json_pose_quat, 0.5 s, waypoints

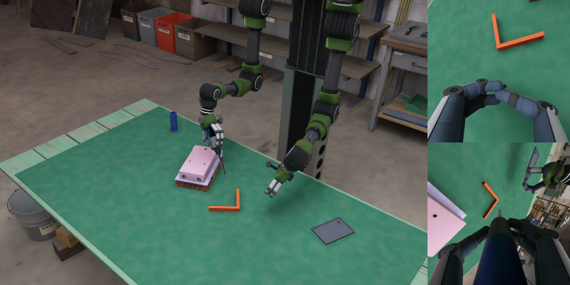R 513 -80 214, 33 69 -64, -14 71 69, 26, tips 0 -21 144, 12 22 146, -12 21 145. L 510 216 95, 46 -28 -84, -85 -43 -31, 0, tips 0 3 128, 12 -3 130, -12 -3 130. Base. Camera 1633 961 1231, -61 -57 -55, -68 73 -1
{"right": {"position": [0.513, -0.080, 0.214], "rotation": [0.182, 0.001, 0.905, 0.383], "gripper": 0.026, "thumb": [0.000, -0.021, 0.144], "index": [0.012, 0.022, 0.146], "middle": [-0.012, 0.021, 0.145]}, "left": {"position": [0.510, 0.216, 0.095], "rotation": [0.009, -0.798, 0.533, -0.280], "gripper": 0.000, "thumb": [0.000, 0.003, 0.128], "index": [0.012, -0.003, 0.130], "middle": [-0.012, -0.003, 0.130]}, "base": [0.000, 0.000, 0.000]}

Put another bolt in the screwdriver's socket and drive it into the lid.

{"right": {"position": [0.513, -0.080, 0.215], "rotation": [0.179, 0.002, 0.908, 0.378], "gripper": 0.012, "thumb": [0.000, -0.003, 0.138], "index": [0.012, 0.006, 0.140], "middle": [-0.012, 0.006, 0.141]}, "left": {"position": [0.523, 0.158, 0.107], "rotation": [-0.080, -0.854, 0.447, -0.254], "thumb": [0.000, -0.001, 0.126], "index": [0.012, 0.001, 0.128], "middle": [-0.012, 0.000, 0.128]}, "base": [0.000, -0.001, 0.000]}
